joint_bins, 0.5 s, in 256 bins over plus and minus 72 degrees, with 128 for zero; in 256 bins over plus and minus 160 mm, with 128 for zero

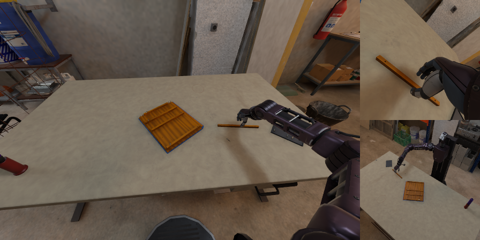R joints 67 65 -79 82 62 -47 34, 569 -386 48, 0 1 -100, 99 -14 0, 32, tips 12 17 104, 18 62 105, 3 62 105, -10 63 102, -23 64 92. Torso joints 582. Base. Head -5 45. Camera 131 -10 545, 70 -6 -71, -9 -100 0

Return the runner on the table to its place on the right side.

127 127 128 126 127 129 127 112 128 128 128 128 128 128 128 128 128 128 128 128 128 128 128 128 128 128 128 128 128
